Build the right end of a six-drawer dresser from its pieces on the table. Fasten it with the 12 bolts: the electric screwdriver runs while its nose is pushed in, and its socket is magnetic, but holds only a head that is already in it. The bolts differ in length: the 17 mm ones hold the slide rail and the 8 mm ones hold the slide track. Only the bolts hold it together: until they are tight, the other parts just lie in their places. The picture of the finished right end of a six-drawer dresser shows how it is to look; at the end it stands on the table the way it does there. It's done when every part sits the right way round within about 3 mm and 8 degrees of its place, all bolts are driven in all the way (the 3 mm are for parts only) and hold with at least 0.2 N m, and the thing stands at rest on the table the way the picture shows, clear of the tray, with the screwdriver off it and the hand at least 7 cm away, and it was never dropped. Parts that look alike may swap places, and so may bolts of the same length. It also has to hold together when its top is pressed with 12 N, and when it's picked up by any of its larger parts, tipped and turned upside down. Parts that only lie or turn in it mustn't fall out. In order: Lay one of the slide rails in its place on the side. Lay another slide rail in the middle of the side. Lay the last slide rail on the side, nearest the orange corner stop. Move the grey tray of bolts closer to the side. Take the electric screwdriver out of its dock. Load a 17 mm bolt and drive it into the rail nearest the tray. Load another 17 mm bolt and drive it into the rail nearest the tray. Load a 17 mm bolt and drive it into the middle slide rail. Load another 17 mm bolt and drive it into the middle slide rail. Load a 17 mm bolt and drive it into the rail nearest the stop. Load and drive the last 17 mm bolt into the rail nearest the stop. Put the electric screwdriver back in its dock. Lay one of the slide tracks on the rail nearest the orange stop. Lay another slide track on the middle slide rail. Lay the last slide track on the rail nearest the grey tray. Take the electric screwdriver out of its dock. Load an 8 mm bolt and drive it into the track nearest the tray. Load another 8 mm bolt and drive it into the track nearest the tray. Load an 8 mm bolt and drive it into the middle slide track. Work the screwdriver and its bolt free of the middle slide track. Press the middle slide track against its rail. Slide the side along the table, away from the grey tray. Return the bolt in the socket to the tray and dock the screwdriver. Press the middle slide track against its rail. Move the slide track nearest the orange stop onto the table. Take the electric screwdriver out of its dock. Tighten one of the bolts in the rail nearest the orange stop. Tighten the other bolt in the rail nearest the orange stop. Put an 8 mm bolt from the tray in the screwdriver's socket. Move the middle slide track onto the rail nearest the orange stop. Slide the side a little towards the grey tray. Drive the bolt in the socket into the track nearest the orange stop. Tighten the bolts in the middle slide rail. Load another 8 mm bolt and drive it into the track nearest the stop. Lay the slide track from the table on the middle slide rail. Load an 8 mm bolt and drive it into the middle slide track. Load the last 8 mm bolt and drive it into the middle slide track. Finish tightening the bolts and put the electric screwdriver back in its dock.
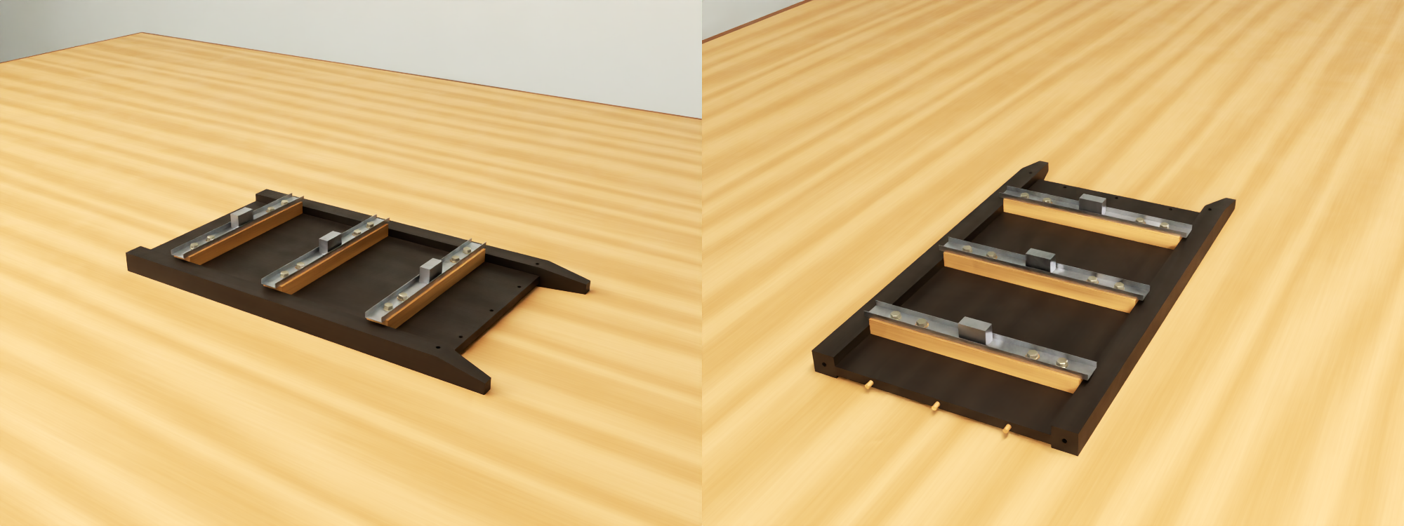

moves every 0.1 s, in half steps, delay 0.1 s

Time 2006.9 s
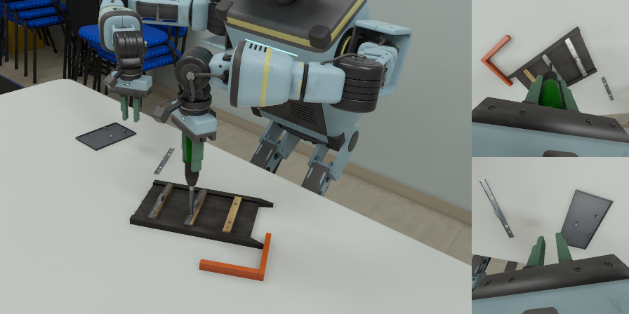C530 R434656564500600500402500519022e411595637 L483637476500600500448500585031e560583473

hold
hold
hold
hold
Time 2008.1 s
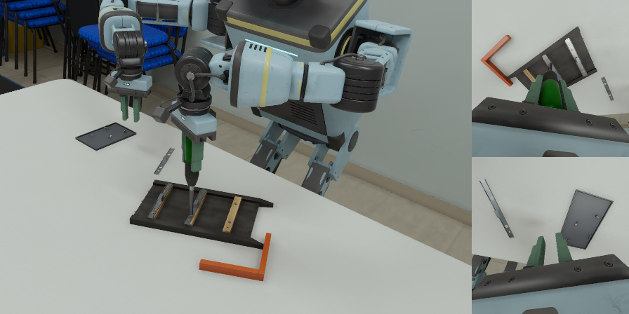C530 R434656564500600500402500519022e411595637 L483637476500600500448500585031e560583473

hold
hold
hold
hold
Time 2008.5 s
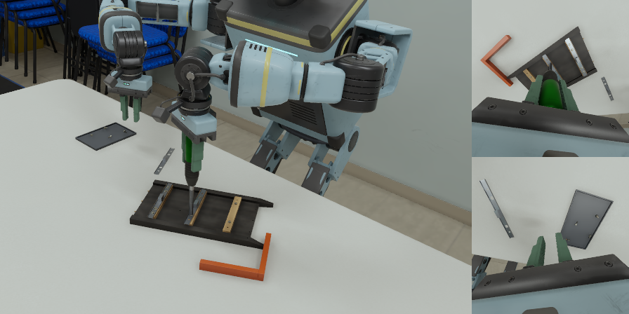C530 R434656564500600500402500519022e411595637 L483637476500600500448500585031e560583473

hold
hold
hold
hold
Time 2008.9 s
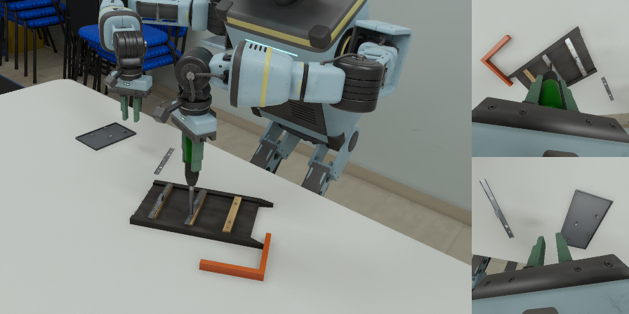C530 R434656564500600500402500519022e411595637 L483637476500600500448500585031e560583473

L500500500
L500502500
hold
hold
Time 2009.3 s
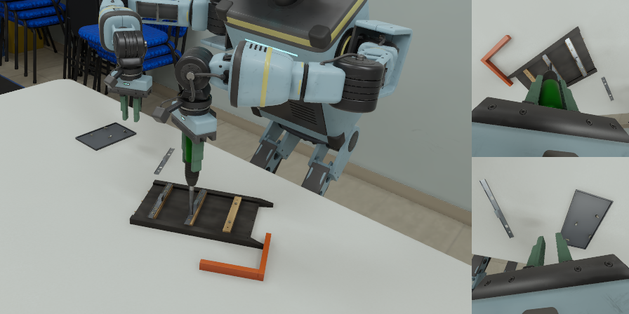C530 R434656564500600500402500519022e411595637 L483637476500600500448500585031e560583473

hold
hold
hold
hold
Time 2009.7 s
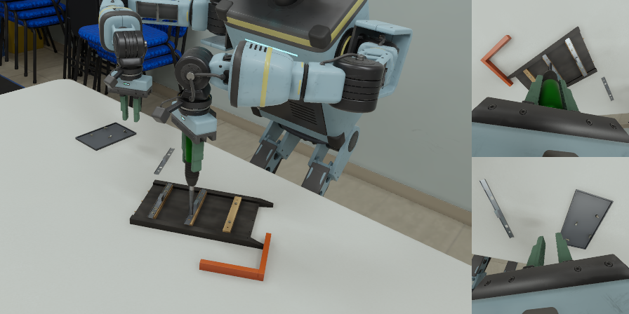C530 R434656564500600500402500519022e411595637 L483637476500600500448500585031e560583473

hold
hold
hold
hold
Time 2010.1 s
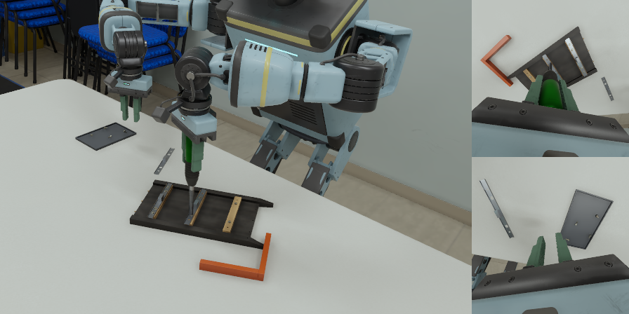C530 R434656564500600500402500519022e411595637 L483637476500600500448500585031e560583473

hold
L500502500
hold
hold
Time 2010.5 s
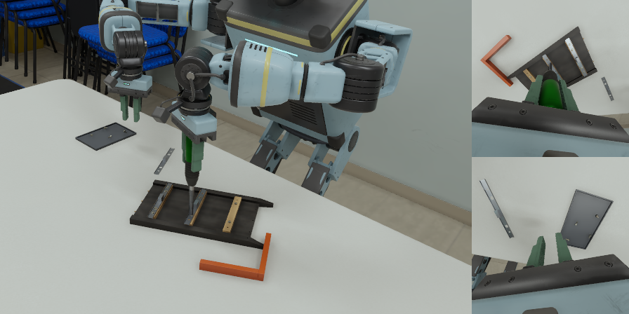C530 R434656564500600500402500519022e411595637 L483637476500600500448500585031e560583473

hold
hold
hold
hold
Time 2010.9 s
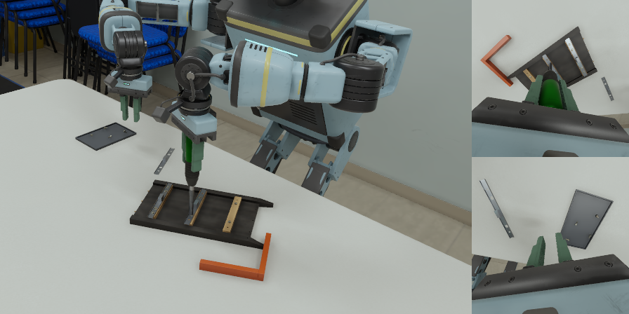C530 R434656564500600500402500519022e411595637 L483637476500600500448500585031e560583473

hold
hold
hold
hold
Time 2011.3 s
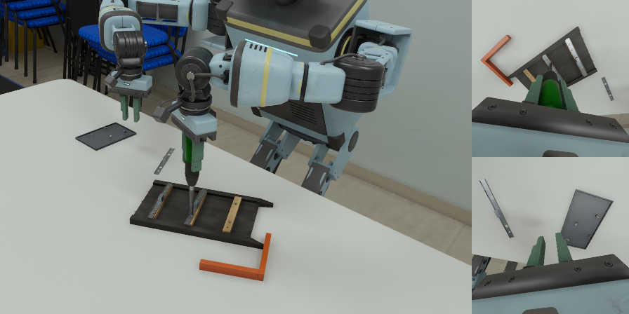C530 R434656564500600500402500519022e411595637 L483637476500600500448500585031e560583473

hold
hold
hold
hold
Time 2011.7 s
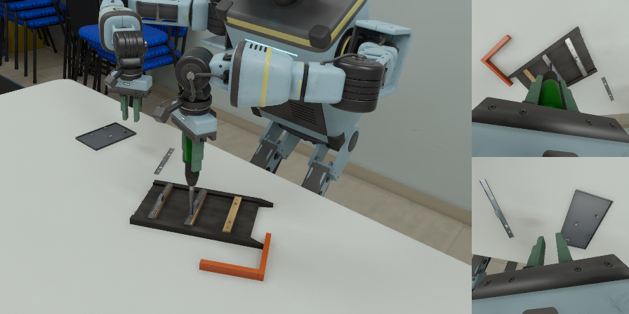C530 R434656564500600500402500519022e411595637 L483637476500600500448500585031e560583473

hold
hold
hold
hold
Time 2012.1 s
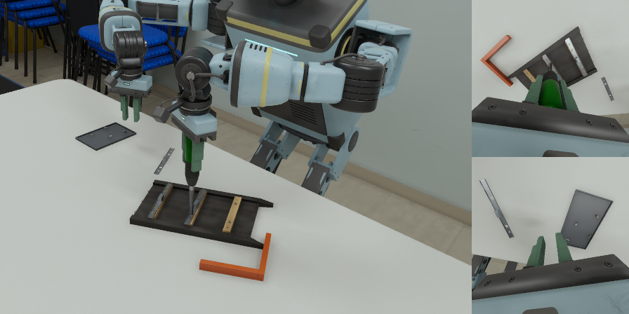C530 R434656564500600500402500519022e411595637 L483637476500600500448500585031e560583473

hold
hold
hold
hold
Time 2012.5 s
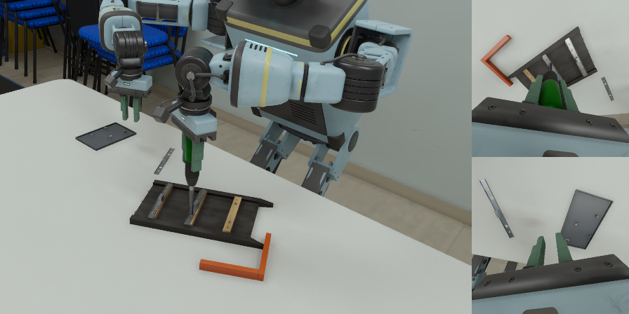C530 R434656564500600500402500519022e411595637 L483637476500600500448500585031e560583473

hold
hold
hold
hold
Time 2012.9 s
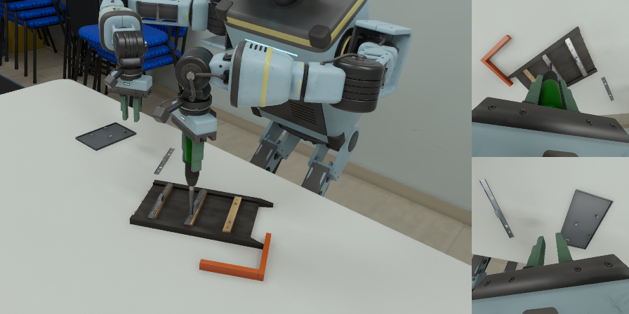C530 R434656564500600500402500519022e411595637 L483637476500600500448500585031e560583473

hold
hold
hold
hold
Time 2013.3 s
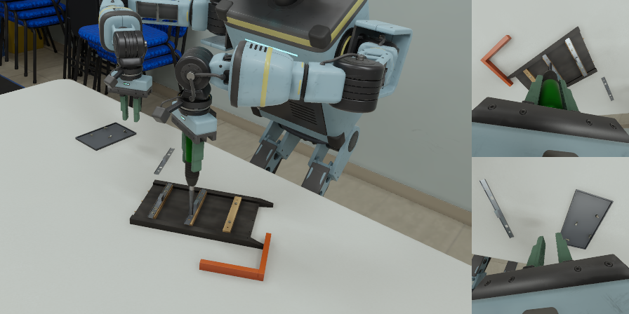C530 R434656564500600500402500519022e411595637 L483637476500600500448500585031e560583473

hold
hold
hold
hold
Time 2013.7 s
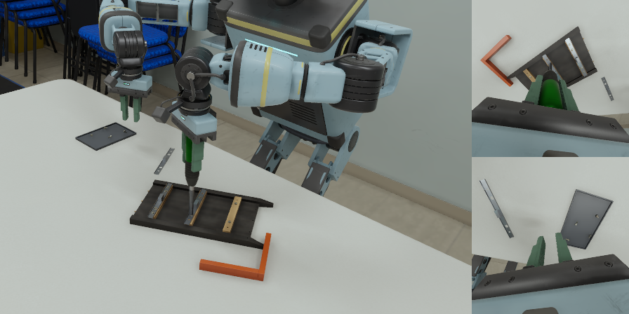C530 R434656564500600500402500519022e411595637 L483637476500600500448500585031e560583473

hold
hold
hold
hold
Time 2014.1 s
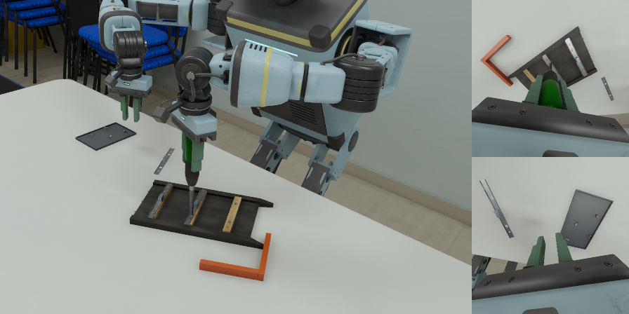C530 R434656564500600500402500519022e411595637 L483637476500600500448500585031e560583473

hold
hold
hold
hold
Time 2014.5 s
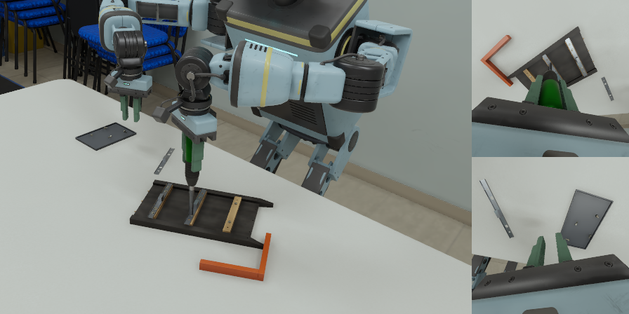C530 R434656564500600500402500519022e411595637 L483637476500600500448500585031e560583473

hold
hold
hold
hold
